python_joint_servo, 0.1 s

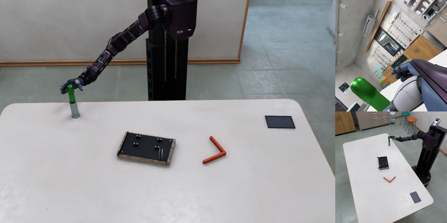R joints -40 30 50 65 38 33 101, 151 -692 152, 96 -27 9, -28 -95 13, 81, tips 13 -11 103, 18 89 104, 3 89 105, -11 90 102, -23 87 86. Torso joints 688. Base. Camera 1737 -859 1328, -68 32 -66, 42 91 1
arm.servo_j([-0.696, 0.524, 0.869, 1.143, 0.661, 0.568, 1.767])
arm.gripper.move(0.081)
arm.move_thumb(0.013, -0.011, 0.103)
arm.move_index(0.018, 0.089, 0.104)
arm.move_middle(0.003, 0.089, 0.105)
arm.move_ring(-0.011, 0.090, 0.102)
arm.move_little(-0.023, 0.087, 0.086)
torso.move(0.688)
base.move(0.000, 0.000, 0.000)

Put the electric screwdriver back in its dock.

finish()
